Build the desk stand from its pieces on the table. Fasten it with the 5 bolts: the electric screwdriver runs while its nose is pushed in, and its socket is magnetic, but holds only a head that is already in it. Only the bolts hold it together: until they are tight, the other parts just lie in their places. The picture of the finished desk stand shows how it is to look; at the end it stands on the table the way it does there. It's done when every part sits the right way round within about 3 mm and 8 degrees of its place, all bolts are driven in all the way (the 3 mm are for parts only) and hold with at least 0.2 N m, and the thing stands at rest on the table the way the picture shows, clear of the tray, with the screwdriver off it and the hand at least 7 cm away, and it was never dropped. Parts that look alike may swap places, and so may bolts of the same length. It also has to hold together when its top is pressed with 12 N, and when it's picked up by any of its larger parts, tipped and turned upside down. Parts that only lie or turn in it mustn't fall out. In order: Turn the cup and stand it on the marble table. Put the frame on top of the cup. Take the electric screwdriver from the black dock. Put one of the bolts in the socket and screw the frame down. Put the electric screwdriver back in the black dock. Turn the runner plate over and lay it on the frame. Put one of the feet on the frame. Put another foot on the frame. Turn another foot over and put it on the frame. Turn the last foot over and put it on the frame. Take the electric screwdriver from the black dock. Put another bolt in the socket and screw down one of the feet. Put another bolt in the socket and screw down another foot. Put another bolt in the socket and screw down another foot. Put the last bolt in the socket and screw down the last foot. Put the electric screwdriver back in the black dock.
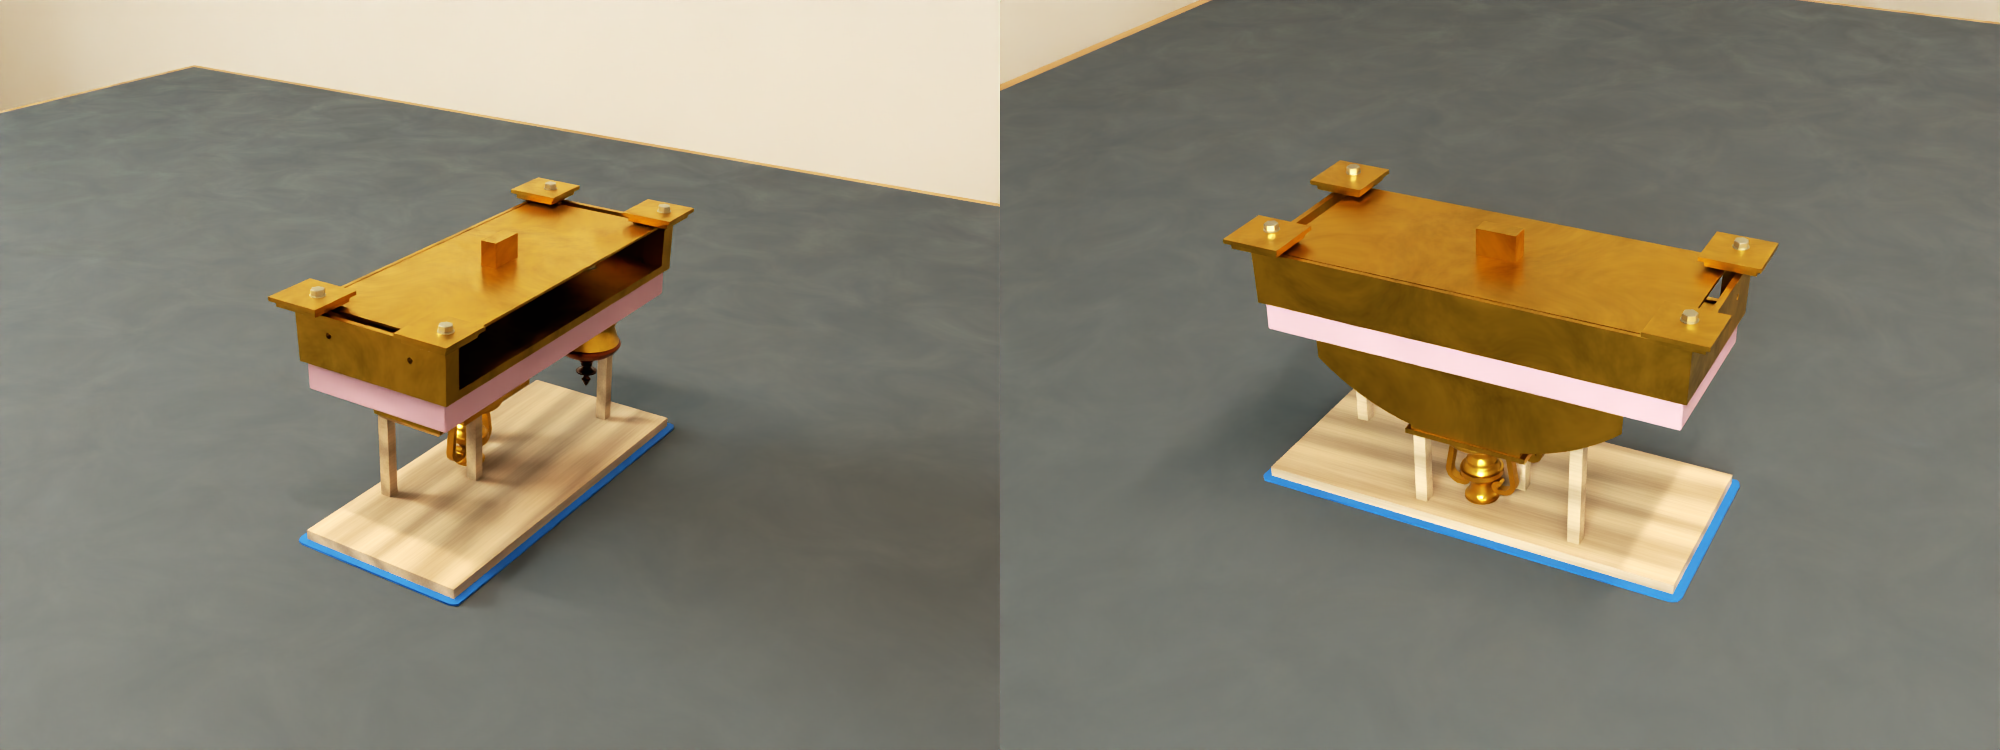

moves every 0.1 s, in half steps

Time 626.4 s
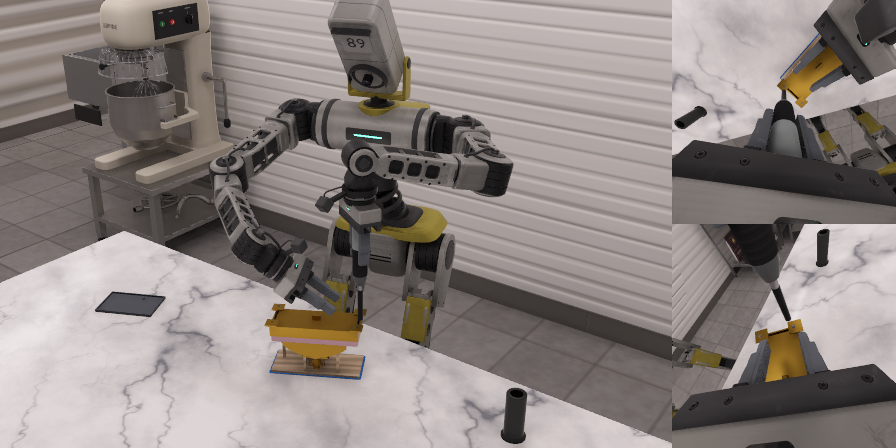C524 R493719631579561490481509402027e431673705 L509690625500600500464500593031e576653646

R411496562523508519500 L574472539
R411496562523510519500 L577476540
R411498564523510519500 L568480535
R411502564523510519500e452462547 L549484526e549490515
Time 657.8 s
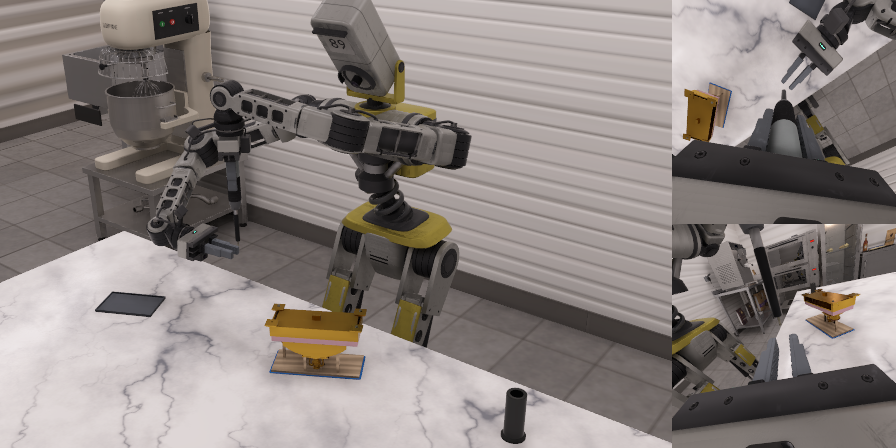C524 R434723701590509457457500410016e406685785 L436680700500600499498501600031e502638673

R526500457500486500500 L528500457502486499500
R526500462500488500500 L526498462502488499500
R516500476502492499500 L516498476500492500500
R507500491 L508498493
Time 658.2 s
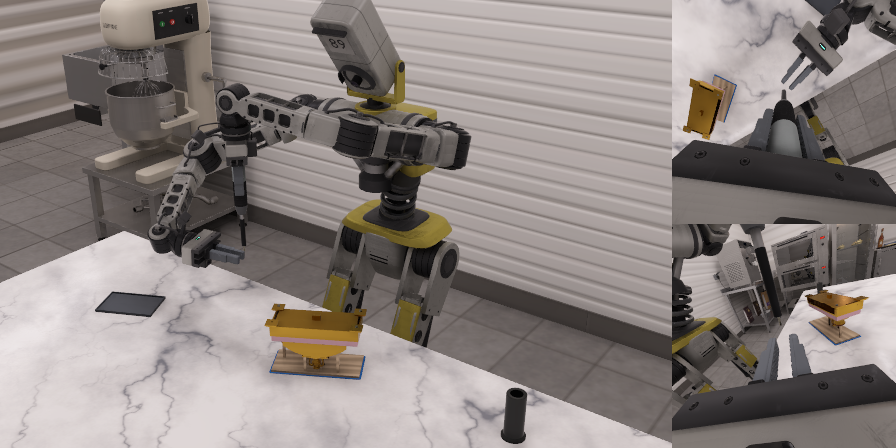C524 R439723693593509464464500407016e406686775 L441680692500600500490500599031e506638666

hold
R502500499
hold
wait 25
R502498499498500501526 L501498497500502500500
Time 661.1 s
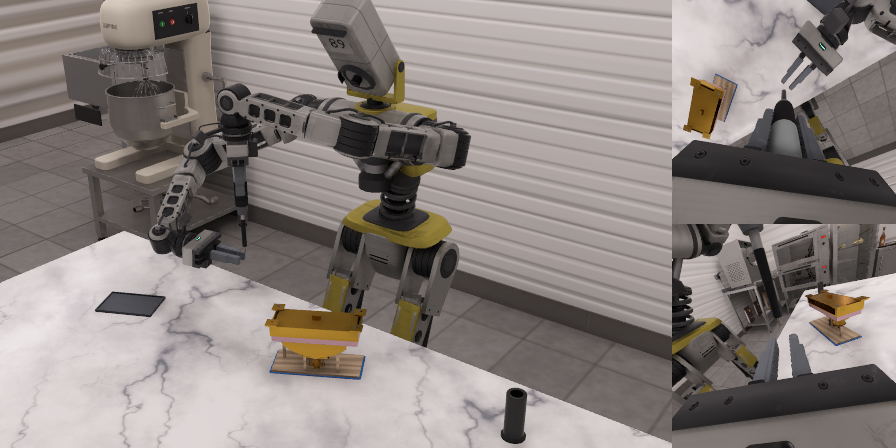C524 R439723693593509464464501407016e406686775 L441680692500600500490500599031e507638666

R502492495494502507500 L505500485500506500500
R504482490486504514500 L511500470500514500500
R508470482477508524500 L520502447500526500500
R509460475468510532500 L526502429500534500500
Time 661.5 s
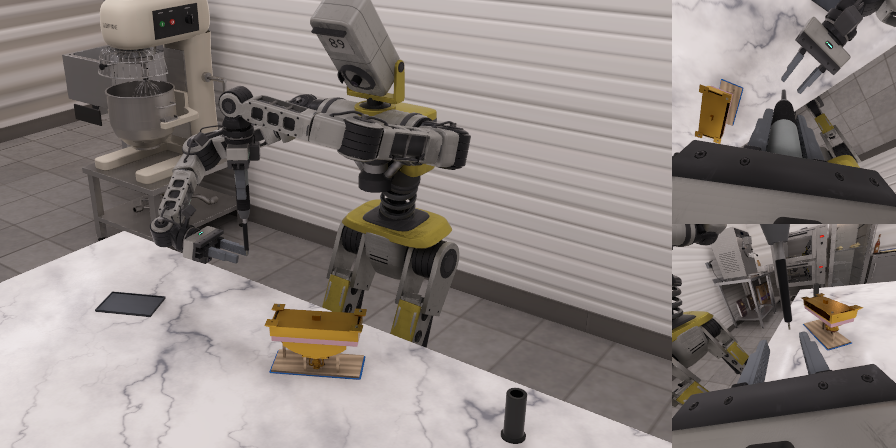C524 R440719691591514460462488408042e405684777 L443680686500600500501500600031e510639662

R510452472463508541500 L529504415500540500500
R511448468462508545500 L530504408500544500500
R510450466463506547500 L532504407500546500500
R512456465463504547500e493466503 L532504407500546500500
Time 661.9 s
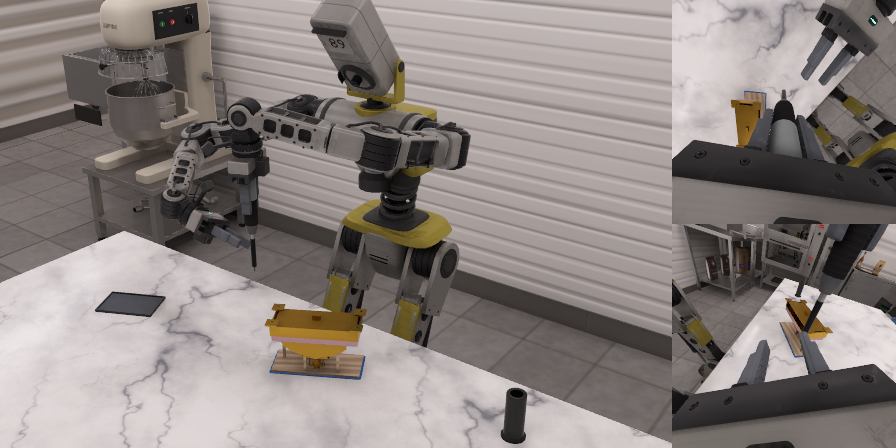C524 R442709684581530449467451419042e403677782 L450682666500600500532500595031e519642652

R514464460466502548500 L532504407500546500500
R516474455469500551500 L531504406500546500500
R519486449470498553500 L532506407500546500500
R521494446470496553500 L531504412500544500500
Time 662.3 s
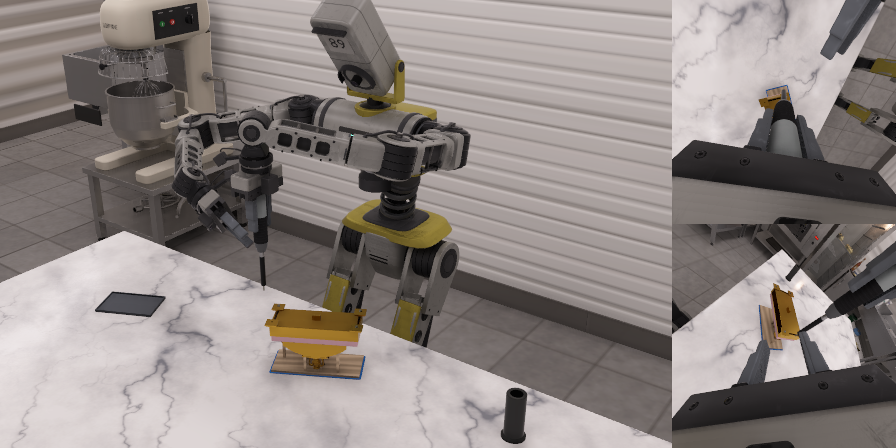C524 R446703674566545440492424435042e402671779 L456683646500600500562500578031e527645646

R524500443474494554500 L527504422499540503500
R524502441477494555500e502454441 L521506435499532503500
R524504441477492556500 L515508457500522500500
R522504442480490558500 L508508477499514498500
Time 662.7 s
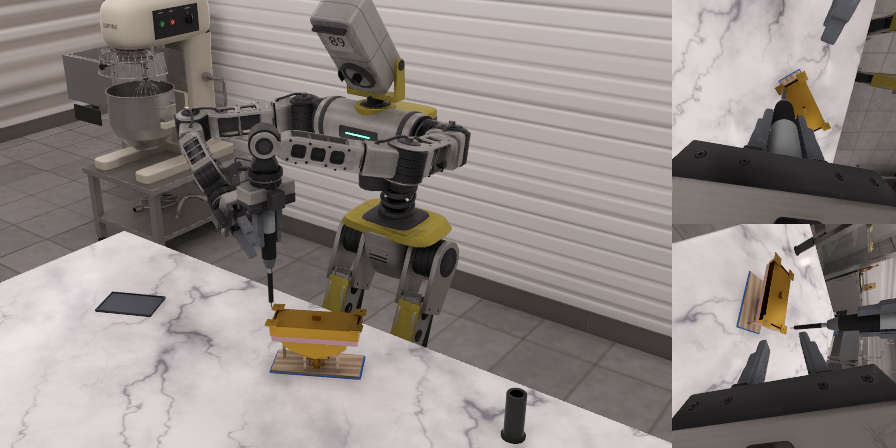C524 R451703661549556433529418451042e403662766 L461685632499600501579500561031e531646644

R522504442484488558500 L501510491
R520502442487488559500 L499506496
R521508444489486558500 L499504498
R520518449492484559500e542462423 L500500500501500502500
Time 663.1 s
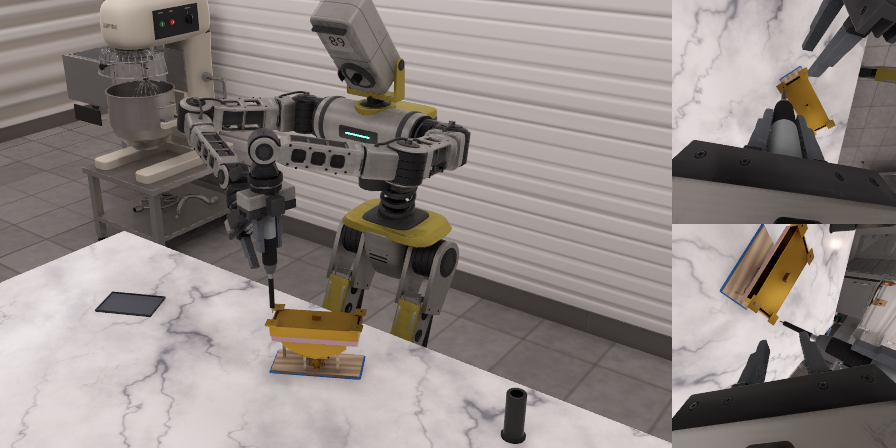C524 R455704650531565431562431462042e409651749 L461687631500600500581500559031e531646644

R517526452496484560500
R514532455498484559500
R511540459500484558500
R509546464501482556500
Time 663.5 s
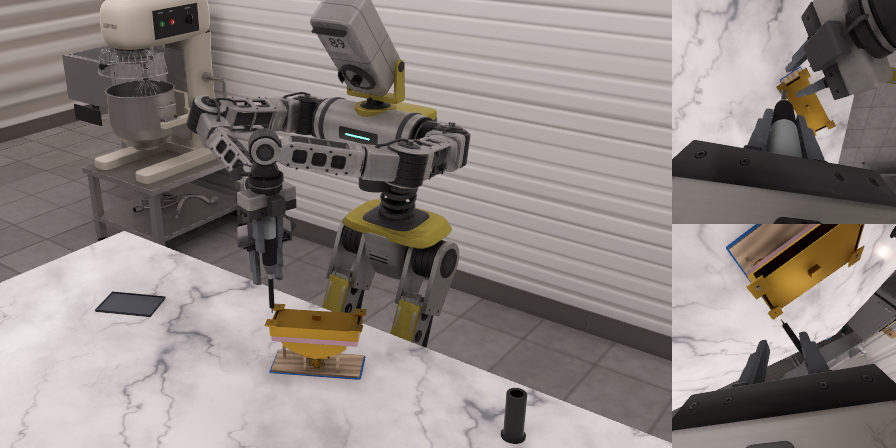C524 R459712639506573432592469475042e419647733 L461687631499600500581500559031e531647644

R509542468503484551500
R508538477506488541500
R506532487503492525500
R502526495502496510500
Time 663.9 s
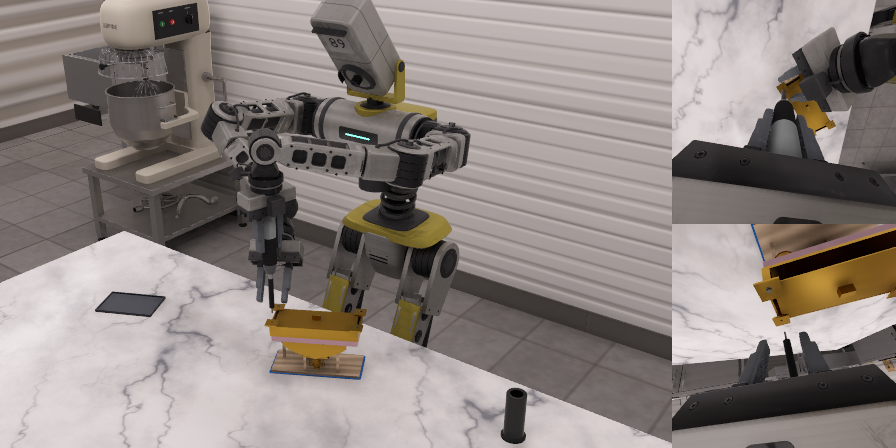C524 R461720633491574433599498485042e429648723 L461687631499600500581501559031e531647644

R502518499501498504500
R503512501
hold
R500502500
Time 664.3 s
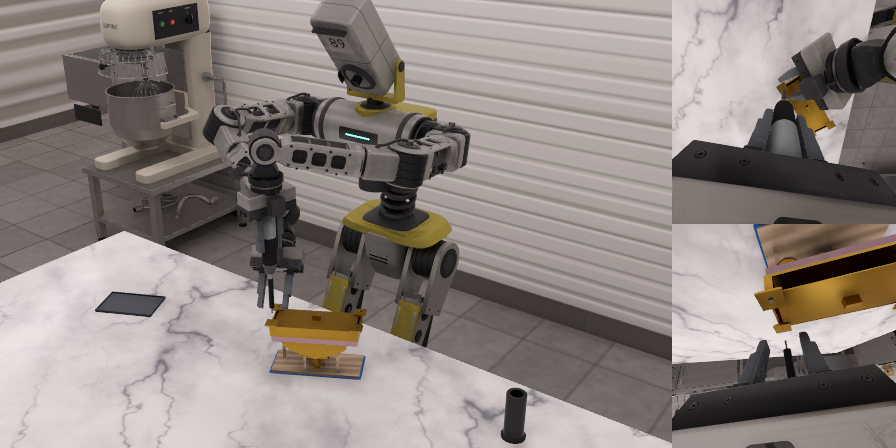C524 R461723633490574434599500485042e430650722 L461687631499600500581500559031e531647644

hold
hold
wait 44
R499502498 L500502500
R500508494 L500510500
